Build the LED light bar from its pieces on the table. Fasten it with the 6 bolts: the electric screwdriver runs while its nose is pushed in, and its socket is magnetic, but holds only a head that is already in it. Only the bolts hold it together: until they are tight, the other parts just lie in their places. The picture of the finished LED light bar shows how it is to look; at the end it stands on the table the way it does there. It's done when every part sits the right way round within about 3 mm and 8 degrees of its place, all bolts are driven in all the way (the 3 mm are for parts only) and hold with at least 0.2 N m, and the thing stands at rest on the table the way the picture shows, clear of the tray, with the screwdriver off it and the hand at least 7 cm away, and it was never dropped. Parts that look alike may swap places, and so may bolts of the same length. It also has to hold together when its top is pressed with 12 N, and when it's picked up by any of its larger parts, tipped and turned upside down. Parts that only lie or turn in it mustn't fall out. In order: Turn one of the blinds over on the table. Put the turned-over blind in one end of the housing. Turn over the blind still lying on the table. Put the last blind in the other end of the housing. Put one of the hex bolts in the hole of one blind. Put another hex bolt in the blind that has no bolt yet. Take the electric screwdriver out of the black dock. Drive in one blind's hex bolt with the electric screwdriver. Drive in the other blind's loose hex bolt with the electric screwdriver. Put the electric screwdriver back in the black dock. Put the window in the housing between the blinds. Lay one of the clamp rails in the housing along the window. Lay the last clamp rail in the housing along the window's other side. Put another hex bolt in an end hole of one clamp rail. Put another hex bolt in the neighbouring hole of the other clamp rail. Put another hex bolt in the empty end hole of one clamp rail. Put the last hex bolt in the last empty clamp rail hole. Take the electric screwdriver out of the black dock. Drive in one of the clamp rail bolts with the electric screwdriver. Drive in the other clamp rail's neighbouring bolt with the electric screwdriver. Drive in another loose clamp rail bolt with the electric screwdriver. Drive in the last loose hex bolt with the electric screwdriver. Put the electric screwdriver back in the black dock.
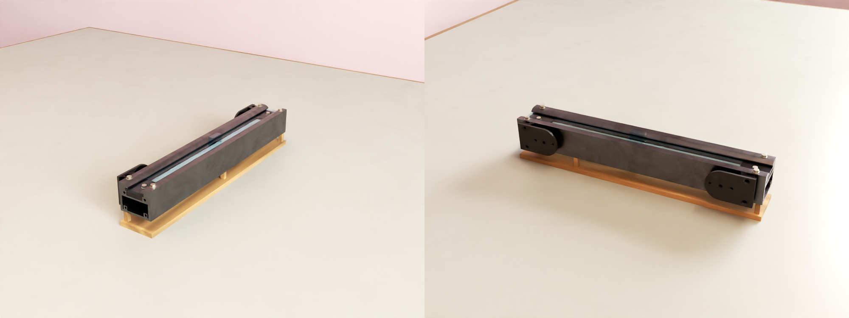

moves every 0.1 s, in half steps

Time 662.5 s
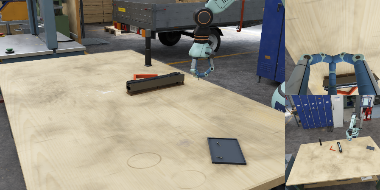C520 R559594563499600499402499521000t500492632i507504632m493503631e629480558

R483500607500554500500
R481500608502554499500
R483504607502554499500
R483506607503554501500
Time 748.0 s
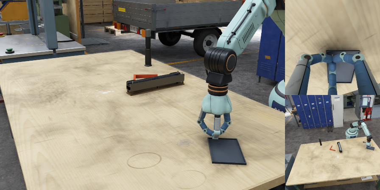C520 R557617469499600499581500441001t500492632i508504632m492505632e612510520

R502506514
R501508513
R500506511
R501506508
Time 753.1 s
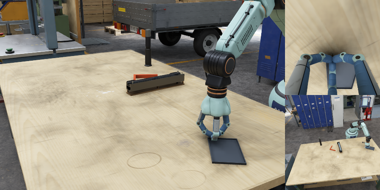C520 R558620473499600500581500441001t500492632i507504632m492504633e612509521

R500492500
R499488498m504498497
R499484498498496501500
R498486496494480501500
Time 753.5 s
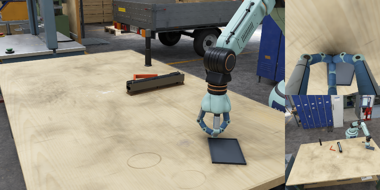C520 R558617472499600498583500444001t500492632i507505632m492504633e612508522

R498490494488462498500
R497494493484444498500
R497498493481432497500
R495502493482428495500i498498499
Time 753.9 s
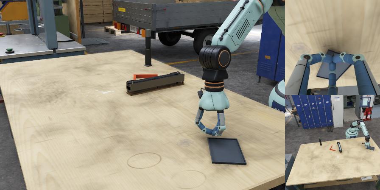C520 R557616470504599487599494484001t500492632i507505632m492504633e612507524

R495504493483434492500
R497506493488452492500
R498508496494472496500t500502499
R499508498i497499498
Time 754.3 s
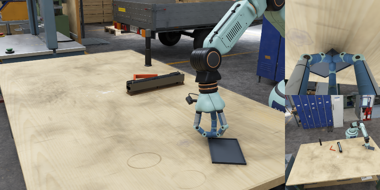C520 R557617469512598483598490516001t500491632i508504632m493504632e608511524

R500506500m503499498
R499504503m502499499
R496504506
R494502507503500503500
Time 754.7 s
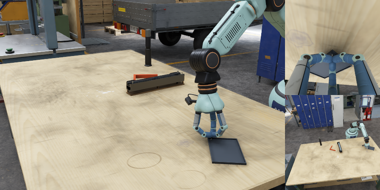C520 R556618470512598483598491516000t500492632i507504632m494504631e608511524

R493500505507500506500
R495500504510500509500m501499500
R498498505514500512500
R498498505516500511500
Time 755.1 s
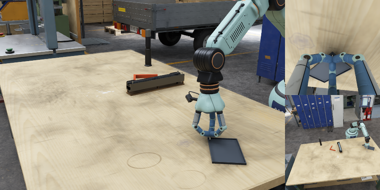C520 R555617471505599492599496515000t500492632i507504632m494504631e609510523

R496498502514500512500
R498498501510500509500
R499498503508500508500
hold
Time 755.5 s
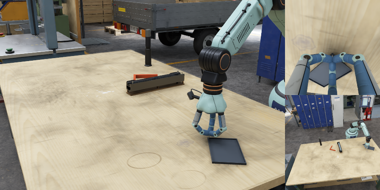C520 R554617472500600498599500515000t500492632i507504632m494503631e611510522

R500500500503500501500t500502498
R501498497
R503496497
R505492496m500499501
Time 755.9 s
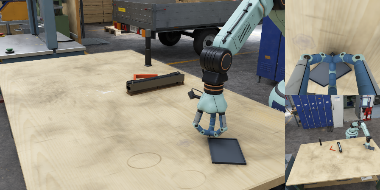C520 R555616471499600499599501515000t500492632i507504632m494503631e611510521

R507488495i497498498
R507482491
R509482490m500500501
R506490493
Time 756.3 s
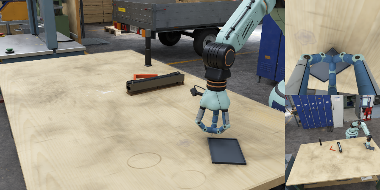C520 R556613470499600499599501515000t500492632i507504632m494503631e613508521

hold
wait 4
Ri497498497
hold
hold
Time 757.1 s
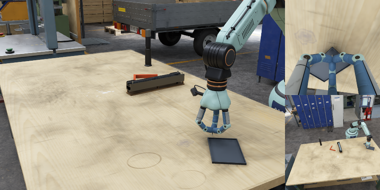C520 R557613469499600499599501515000t500492632i507504632m494503631e613508521

hold
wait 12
Ri497497497
hold
hold
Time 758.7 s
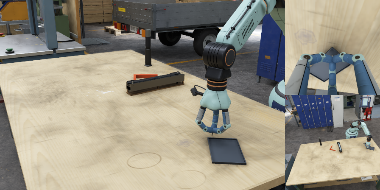C520 R557613469499600499599501515000t500492632i507504632m494503631e613508521

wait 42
R498494501
R498486501
R500478500
R500476500
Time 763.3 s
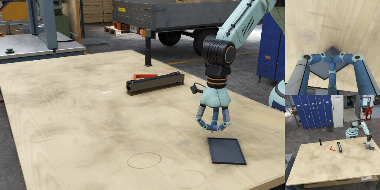C520 R556611470499600499599501515000t500492632i507504632m494503631e613507522

R500480500
hold
hold
hold
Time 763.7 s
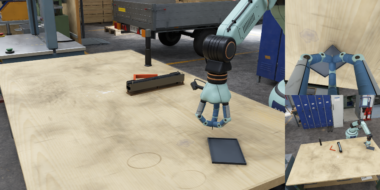C520 R556608470499600499599501515000t500492632i507504632m494503631e614506522

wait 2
B500498500
B500494500
B500490500
B500486500
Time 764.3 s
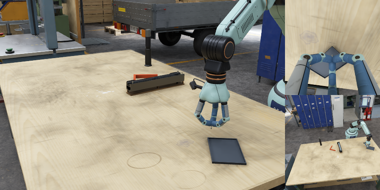C520 R556608471499600499599501515000t500492632i507504632m494503631e613506524

B500482500
B500477500
B500474500
B500471500
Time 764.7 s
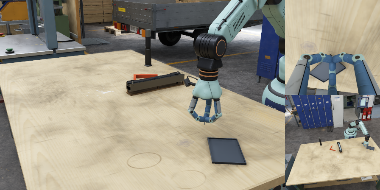C520 R551608480499600499599501515000t500492632i507504632m494503631e608506532

B500469500
B500467500
B500465500
B499463500
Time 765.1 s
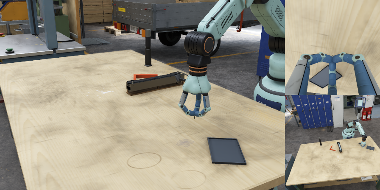C520 R545608491499600499599501515000t500492632i507504632m494503631e602506545

B499463500
B500462500
B500462500
B500464500
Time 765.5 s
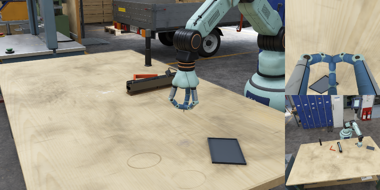C520 R537608508499600499599501515000t500492632i507504632m494503631e594506560

B500465500
B500467500
B500469500
B500471500
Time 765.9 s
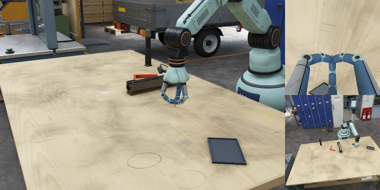C520 R530608521499600499599501515000t500492632i507504632m494503631e588506573

B500474500
B500478500
B500483499
B500486499
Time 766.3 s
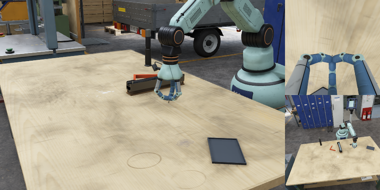C520 R526608530499600499599501515000t500492632i507504632m494503631e583506582

B500490500
B500495501
hold
hold
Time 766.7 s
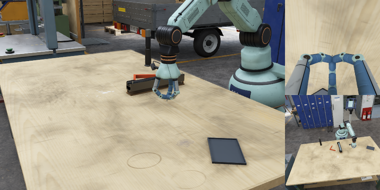C520 R524608532499600499599501515000t500492632i507504632m494503631e582506584

hold
hold
hold
hold
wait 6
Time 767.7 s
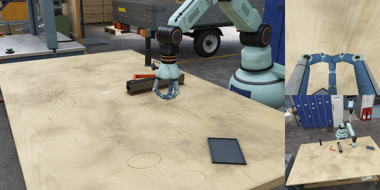C520 R524608532499600499599501515000t500492632i507504632m494503631e582506584

R497498503
R492492512500502500500
R486486523500504500500
R478480536500506500500
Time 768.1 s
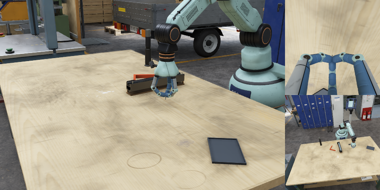C520 R522606535499600499599501513000t500492632i507504632m494503631e582505586

R470476546500506500500
R460472554500506500500
R452474564500506500500
R443476575500508500500
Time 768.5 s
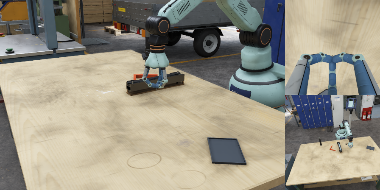C520 R513600548499600499600501509000t500492632i507504632m494503631e580503592

R439478581502508499500
R440482583502506499500
R442488582500506500500
R442492584501506502500
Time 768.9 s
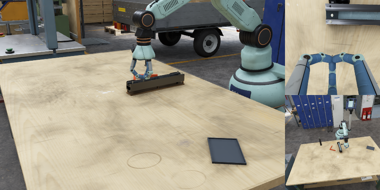C520 R500596566500600499600500503000t500492632i507504632m494503631e574504600

R445498580501506502500
R449502570500508500500
R456508560500508500500
R466514547500506500500
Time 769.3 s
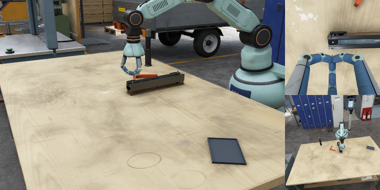C520 R489597581500600499600500498000t500492632i507504632m494503631e569508606

R476516536503506501500
R484514524
R491510515500502500500
R496506506500502500500
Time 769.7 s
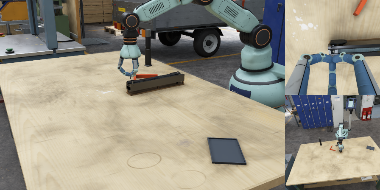C520 R486600586500600499600500495000t500492632i507504632m494503631e566511608

hold
hold
hold
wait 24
R499500503
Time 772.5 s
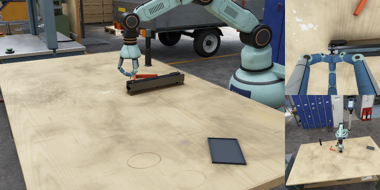C520 R486600586499600500600501495000t500492632i507504632m494503631e566511608

R498502505
R495504509
R492506512498500501500
R493508514
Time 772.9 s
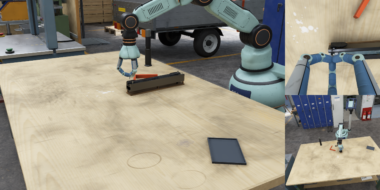C520 R485601588499600499600501495000t500492632i507504632m494503631e565511609

R494512511
R496512506
R496510502
R500506500
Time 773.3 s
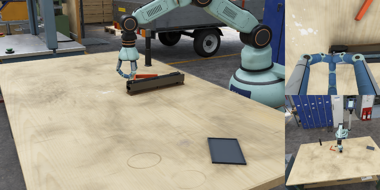C520 R484603589499600499600501495000t500492632i507504632m494503631e564513609

R500504500
R500504500
R500504500
hold
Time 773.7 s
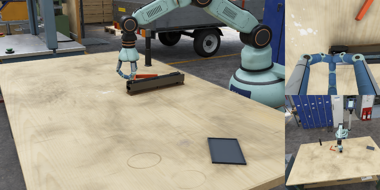C520 R484604589499600499600501495000t500492632i507504632m494503631e564513609

R500502500
hold
hold
hold
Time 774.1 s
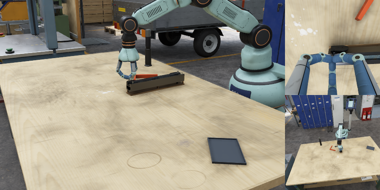C520 R484604589499600499600501495000t500492632i507504632m494503631e564513609

hold
R500502500
R498504501
hold
R500500500i497498497
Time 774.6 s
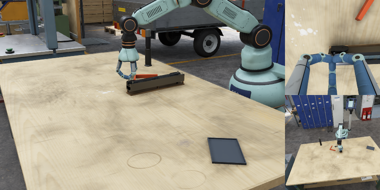C520 R484604589499600499600501495000t500492632i507504632m494503631e564513609

hold
hold
hold
hold
hold
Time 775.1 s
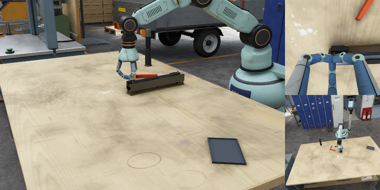C520 R484604589499600499600501495000t500492632i507504632m494503631e564513609

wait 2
R500498500
hold
R499498498
hold
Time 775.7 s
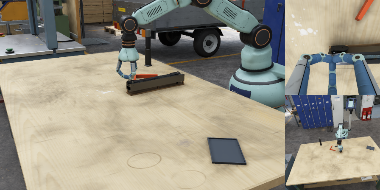C520 R484604589499600499600501495000t500492632i507504632m494503631e564513609

hold
R500502500
R500504500
hold
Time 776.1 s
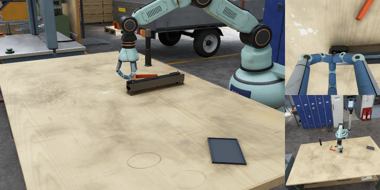C520 R484604589499600499600501495000t500492632i507504632m494503631e564513609

hold
hold
hold
hold
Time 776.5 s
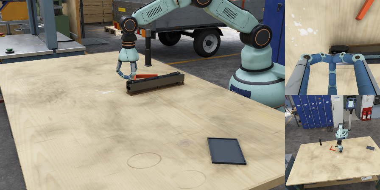C520 R484604589499600499600501495000t500492632i507504632m494503631e564513609

hold
R500500500
R500498500
R503498501
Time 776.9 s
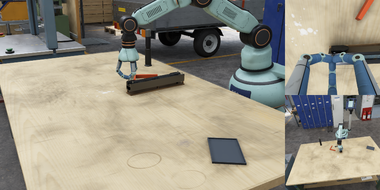C520 R484604589499600499600501495000t500492632i507504632m494503631e564513609

hold
hold
hold
R499502498
R499504498
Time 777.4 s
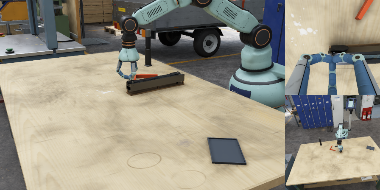C520 R484604589499600499600501495000t500492632i507504632m494503631e564513609

hold
hold
hold
hold
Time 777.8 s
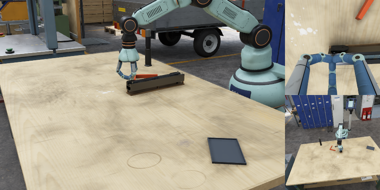C520 R484605589499600499600501495000t500492632i507504632m494503631e564513609

Rt500502499i497499498m503499499
R500502500
Rm502499499
R500502500
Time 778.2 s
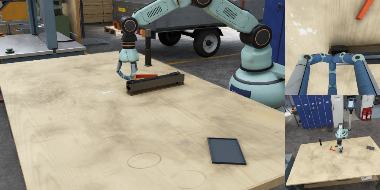C520 R484605589499600499600501495000t500492632i507504632m494503631e564513609

R500502500
R498504501
R499504503
R498504501
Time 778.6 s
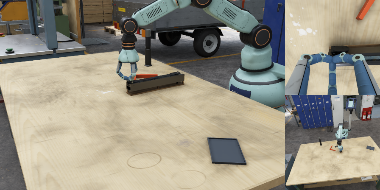C520 R484606589499600499600501495000t500492632i507504632m494503631e563514609

R498504501i498498498
R498506501
hold
R498504501
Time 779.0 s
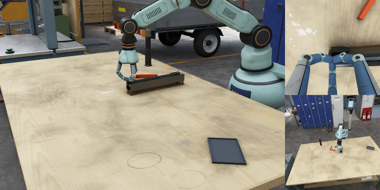C520 R484606589499600499600501495000t500492632i507504632m494503631e563514609

R500500500
hold
hold
hold
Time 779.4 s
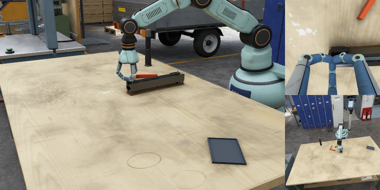C520 R484606589499600499600501495000t500492632i507504632m494503631e563514609

hold
hold
hold
R498500501t500501499i499499499m501499499
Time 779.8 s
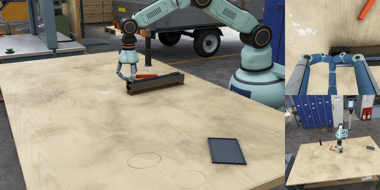C520 R484606589499600499600501495000t500492632i507504632m494503631e563514609

Rt500501500i500499500m501500500
Rt500498500i502501500m498501500
Rt500495500i504502500m496502500
Rt500493500i505503500m494503500
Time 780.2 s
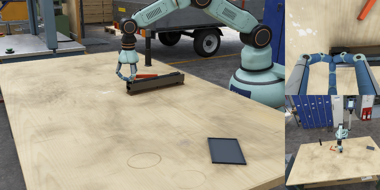C520 R483606589499600499600501495005t500489632i509505632m492504631e563514609

Rm494503501
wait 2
Rm499501501
hold
Ri501500500
hold
